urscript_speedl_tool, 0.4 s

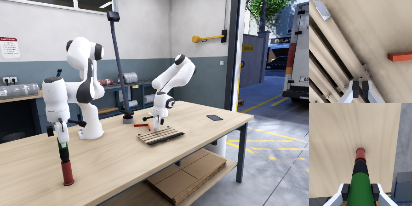R -420 346 736, -1 100 1, 55 1 -84, 37. L -8 512 1283, -18 98 0, -4 0 100, 6. Camera 1316, -1 23 97, 100 3 0

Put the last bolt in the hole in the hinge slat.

speedl(in_tool([0.000, 0.000, 0.000, 0.00, 0.00, 0.00]), a=5) # right
rq_move(255) # right
speedl(in_tool([-0.003, 0.001, 0.002, 0.01, 0.31, 0.00]), a=5) # left
rq_move(255) # left
